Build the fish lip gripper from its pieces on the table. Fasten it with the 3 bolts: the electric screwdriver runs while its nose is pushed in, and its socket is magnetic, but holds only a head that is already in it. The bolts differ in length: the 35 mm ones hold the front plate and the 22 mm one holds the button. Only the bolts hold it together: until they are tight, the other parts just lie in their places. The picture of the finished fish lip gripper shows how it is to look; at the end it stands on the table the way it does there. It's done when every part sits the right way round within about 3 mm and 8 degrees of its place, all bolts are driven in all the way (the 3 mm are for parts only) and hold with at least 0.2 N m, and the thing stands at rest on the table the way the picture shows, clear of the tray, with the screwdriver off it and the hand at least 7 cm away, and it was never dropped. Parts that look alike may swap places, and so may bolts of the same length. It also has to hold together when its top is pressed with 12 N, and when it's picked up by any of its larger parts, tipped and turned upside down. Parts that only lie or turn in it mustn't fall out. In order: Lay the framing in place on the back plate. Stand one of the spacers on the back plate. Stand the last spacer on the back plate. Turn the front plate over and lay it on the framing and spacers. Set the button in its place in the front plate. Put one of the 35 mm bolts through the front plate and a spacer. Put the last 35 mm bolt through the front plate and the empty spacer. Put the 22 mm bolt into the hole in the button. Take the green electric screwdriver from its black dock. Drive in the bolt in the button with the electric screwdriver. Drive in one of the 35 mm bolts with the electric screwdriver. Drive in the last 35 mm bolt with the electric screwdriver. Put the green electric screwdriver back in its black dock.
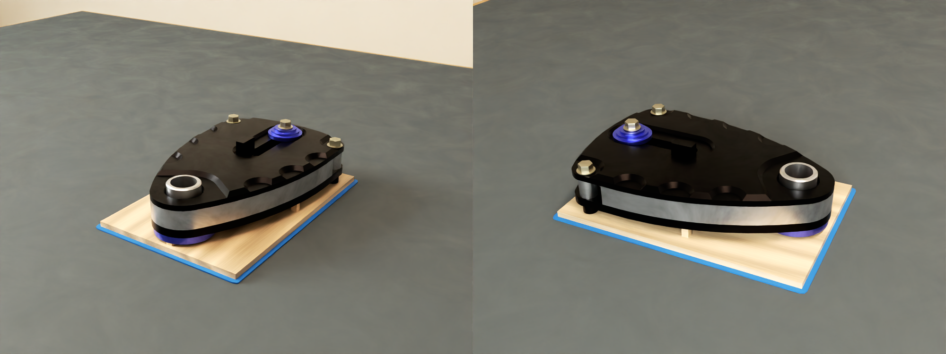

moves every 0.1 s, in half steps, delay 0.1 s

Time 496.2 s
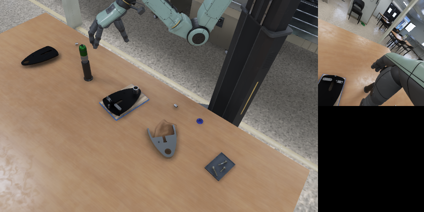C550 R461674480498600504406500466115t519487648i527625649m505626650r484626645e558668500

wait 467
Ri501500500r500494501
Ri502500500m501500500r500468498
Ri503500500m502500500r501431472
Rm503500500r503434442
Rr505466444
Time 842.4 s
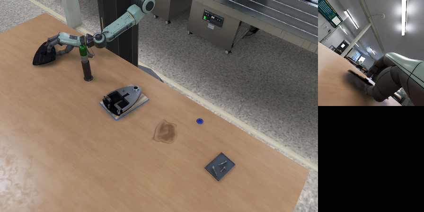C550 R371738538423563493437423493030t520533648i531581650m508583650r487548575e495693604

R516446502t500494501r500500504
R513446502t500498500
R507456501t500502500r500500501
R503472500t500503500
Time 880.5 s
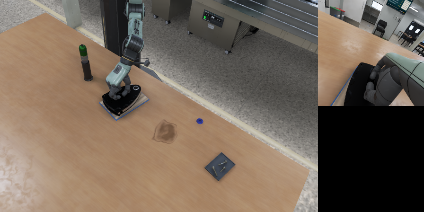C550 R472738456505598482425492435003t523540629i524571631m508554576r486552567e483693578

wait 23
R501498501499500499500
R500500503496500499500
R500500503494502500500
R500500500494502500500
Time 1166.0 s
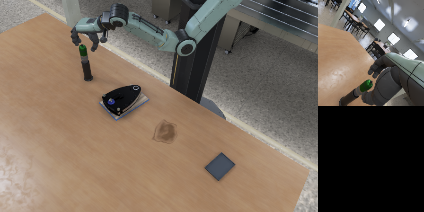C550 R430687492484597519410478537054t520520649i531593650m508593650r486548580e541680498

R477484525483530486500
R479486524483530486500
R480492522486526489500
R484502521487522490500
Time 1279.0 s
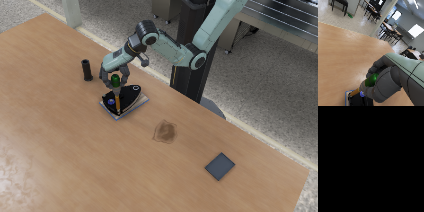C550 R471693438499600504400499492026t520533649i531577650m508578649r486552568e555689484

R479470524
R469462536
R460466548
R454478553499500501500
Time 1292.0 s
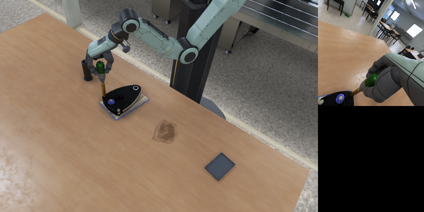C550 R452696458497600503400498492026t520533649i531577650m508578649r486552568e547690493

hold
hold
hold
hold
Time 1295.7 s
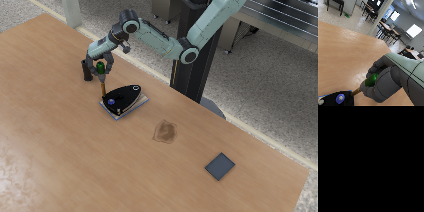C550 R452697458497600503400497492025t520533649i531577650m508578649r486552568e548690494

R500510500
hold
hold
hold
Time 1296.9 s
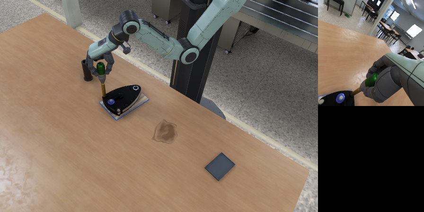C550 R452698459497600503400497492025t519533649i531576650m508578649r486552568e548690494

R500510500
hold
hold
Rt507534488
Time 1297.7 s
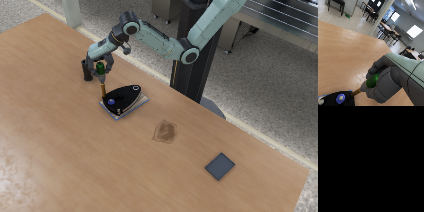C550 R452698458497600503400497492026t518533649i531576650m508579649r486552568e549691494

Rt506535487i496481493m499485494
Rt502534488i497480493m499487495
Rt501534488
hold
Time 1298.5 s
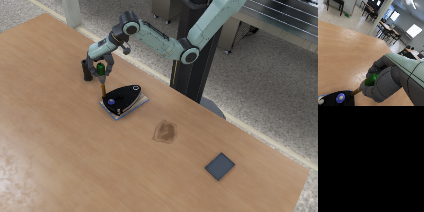C550 R452698459497600503400497492025t523533649i531577650m507577649r486552568e548690494

hold
Rt500534488
R500506500
R500504500
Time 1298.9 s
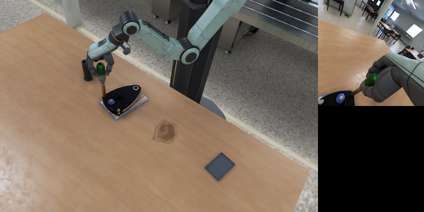C550 R452698459497600503400497492025t522533649i531577650m507577649r486552568e548690494

R500504500
R500502500
R500500500
R500500500
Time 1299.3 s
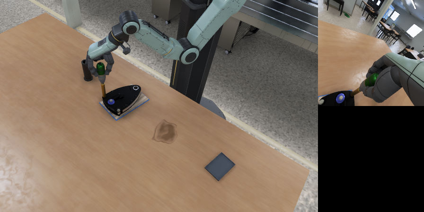C550 R452697458497600503400497492025t521533649i531577650m507577649r486552568e548690494

R500498500
R500494500t501534488
R500488500
R501482499
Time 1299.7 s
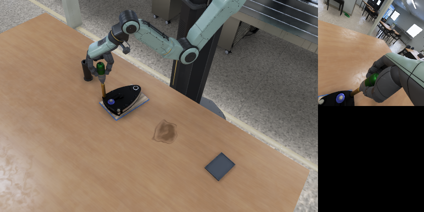C550 R452697459498600503400498492025t520533649i531577650m507578650r486552568e548690494

R503478500m501485493
R501482501
R500488500
R500492500m499484493
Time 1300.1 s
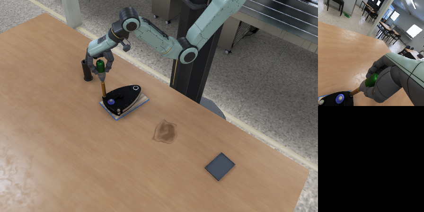C550 R452694458497600503400497492026t518533648i532576650m509579650r486552568e547689493

hold
Rt505534488
hold
hold
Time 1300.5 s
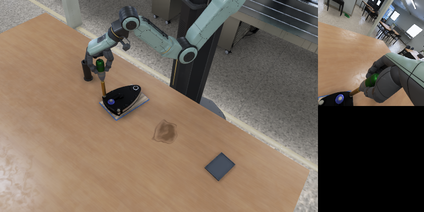C550 R452693458497600503400498492026t518533648i532576650m509579650r486552568e546689493

hold
hold
Rt506534488
hold
hold
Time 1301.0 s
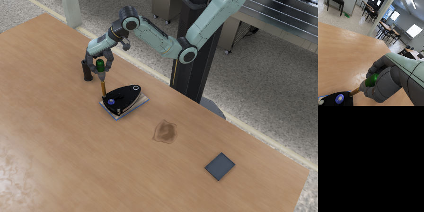C550 R452693458497600503400498492026t519533649i532576650m509578650r486552568e546689493

hold
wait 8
Rt506534488
hold
hold
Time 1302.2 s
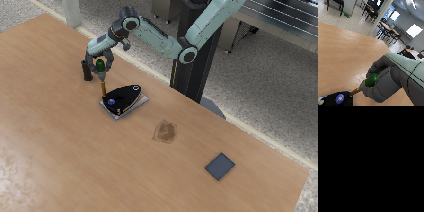C550 R452693458497600503400498492026t520533649i532576650m509578650r486552568e546689493

hold
Rt504534488
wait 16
Rt503534488
hold
hold
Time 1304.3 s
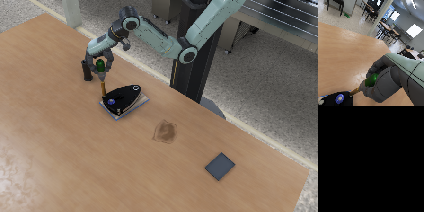C550 R452693458497600503400498492026t520532649i532576650m509578650r486552568e546689493

Rt504534488m499484493
hold
hold
hold
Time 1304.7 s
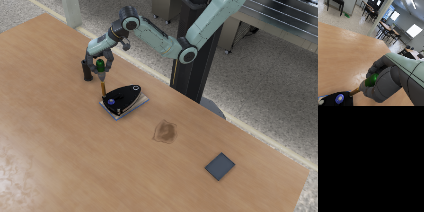C550 R452693458497600503400498492026t520533649i532576650m508578650r486552568e546689493

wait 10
Rm499484492
hold
hold
hold
hold
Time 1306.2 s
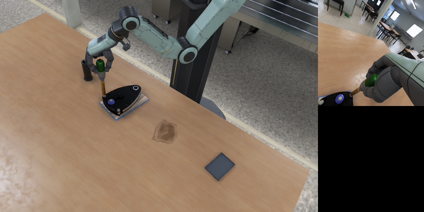C550 R452693458497600503400498492025t520532649i531576650m508578649r486552568e546689493

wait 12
Rt503534488
hold
hold
hold
hold
Ri496481493
hold
hold
hold
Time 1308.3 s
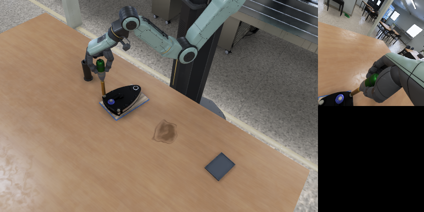C550 R452693458497600503400498492026t520532649i530576650m508577649r486552568e546689493

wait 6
Rt503534488
hold
hold
hold
Rt503534488
hold
hold
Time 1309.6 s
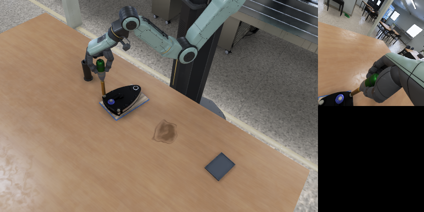C550 R452693458497600503400498492026t519532649i530576650m508578649r486552568e546689493

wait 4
Rt503534488
hold
hold
hold
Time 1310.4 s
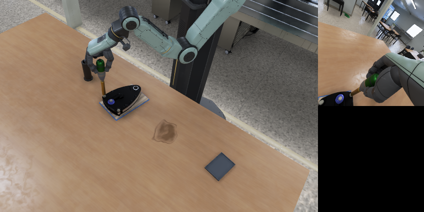C550 R452693458497600503400498492026t519532649i530576650m508578649r486552568e546689493

Rm500484493
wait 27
Rt504534488
hold
hold
hold
hold
hold
hold
hold
hold
hold
Ri497482494
hold
hold
hold
hold
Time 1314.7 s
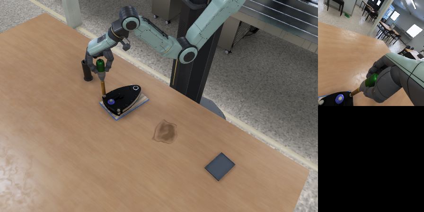C550 R452693458497600503400498492026t519532649i530577650m508578649r486552568e546689493

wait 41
Ri498482494
hold
hold
hold
hold
hold
hold
hold
hold
hold
hold
hold
hold
hold
hold
hold
hold
hold
hold
hold
Rt505534488
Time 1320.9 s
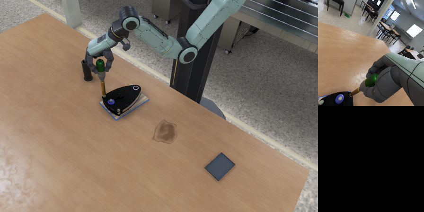C550 R452693458497600503400498492026t519533649i531576650m508578649r486552568e546689493

hold
hold
Rt504534488
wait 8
Rt503534488
hold
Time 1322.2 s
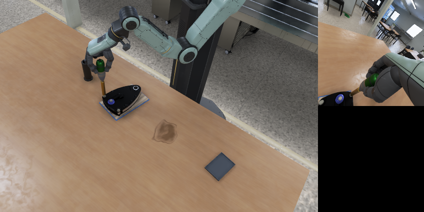C550 R452693458497600503400498492026t520532649i531576650m508578649r486552568e546689493

hold
hold
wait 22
Rm499484492
hold
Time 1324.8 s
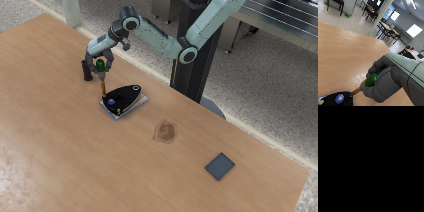C550 R452693458497600503400498492026t520532649i531576650m508578649r486552568e546689493

hold
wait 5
Ri497481493
hold
hold
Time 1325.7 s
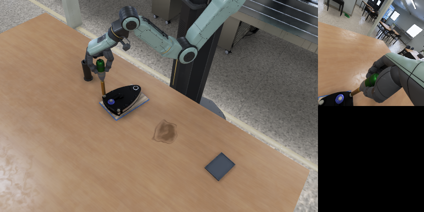C550 R452693458497600503400498492025t520532649i531576650m507578649r486552568e546689493

Ri496482494
hold
hold
hold
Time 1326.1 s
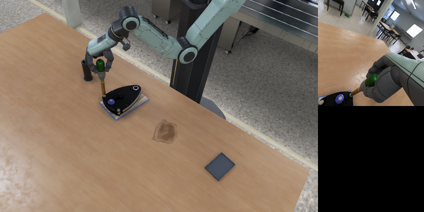C550 R452693458497600503400498492026t520532649i530577650m507577649r486552568e546689493

hold
hold
hold
hold
hold
Rt503534488
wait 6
Rt502534488
hold
hold
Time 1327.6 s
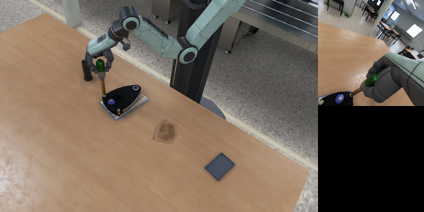C550 R452693458497600503400498492026t519533649i530577650m507578649r486552568e546689493

hold
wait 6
Rt504533489
hold
hold
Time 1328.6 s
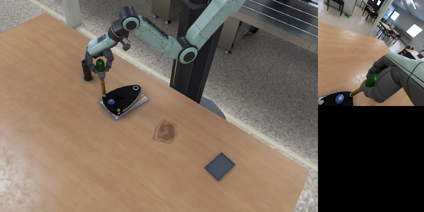C550 R452693458497600503400498492026t518532649i530576650m507578649r486552568e546689493

Rt505534488
hold
hold
hold
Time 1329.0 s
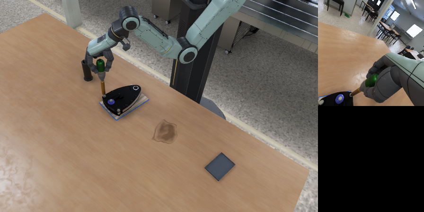C550 R452693458497600503400498492026t518532649i530576650m507578649r486552568e546689493

Rm500484493
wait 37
Rm500485494
hold
hold
hold
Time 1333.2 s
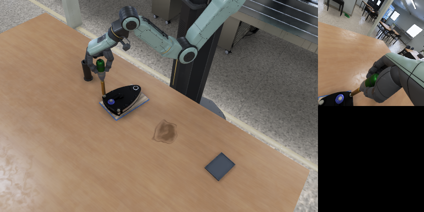C550 R452693458497600503400498492026t519532649i530576650m508578649r486552568e546689493

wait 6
R497494506
R491488514500504500500
R484478524499510499500
R476472535499514499500
R467466546500516500500
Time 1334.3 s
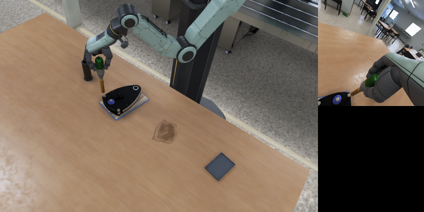C550 R450690462498600503400498497026t519532649i530576650m508578649r486552568e542686494

R461462555500520500500
R457460562500522500500
R454462565500524500500t505535488
R453466569500526500500
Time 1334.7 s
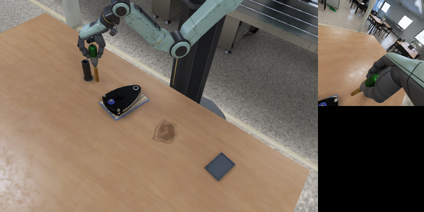C550 R441683475499600502401499513026t519532649i530576650m508578649r486552568e534680496

R453470572500526500500
R454474570500526500500m500484493
R457480567500524500500
R463488556500520500500
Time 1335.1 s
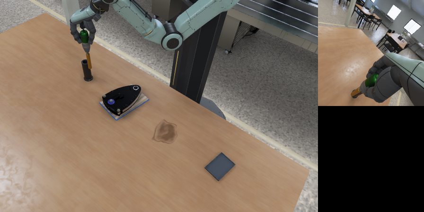C550 R431677491500600502405500532026t519532649i530576650m508578649r486552568e525673501

R471496542501516501500
R483502525501512501500
R491504511
R497502506
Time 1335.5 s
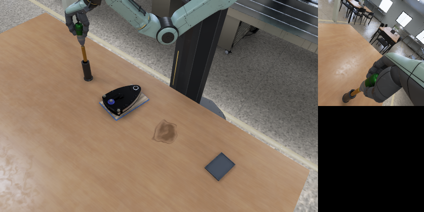C550 R425677499501600502409500542026t519532649i530576650m508578649r486552568e523671503

hold
hold
hold
R501498499
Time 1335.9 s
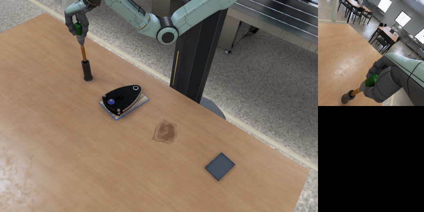C550 R425677499500600502409499542026t519532649i530576650m508578649r486552568e523671503

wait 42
R500498500
R500502500
R501506499
R501512499503500500500
R501520499
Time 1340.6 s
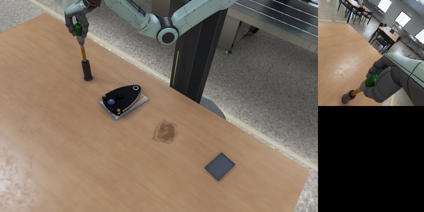C550 R425679499500600503409499542026t519532649i530576650m508578649r486552568e524672502

R501530499
R500540500
R500548500
R501554501
